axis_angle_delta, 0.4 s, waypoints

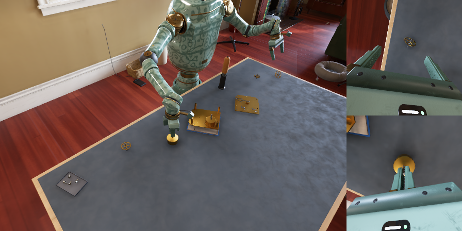R 481 -600 65, 0 0 -100, 83 -55 0, 5. L 481 398 155, 39 14 -91, 2 -99 -14, 110. Base. Camera 1032 -1094 866, -55 49 -68, 67 74 0

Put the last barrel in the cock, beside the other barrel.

right position: 0.1 4.1 7.3; rotation: 0.00 -0.01 1.00 23.6; gripper: 0.0
left position: 0.0 0.0 0.0
base: 0.0 0.0 0.0
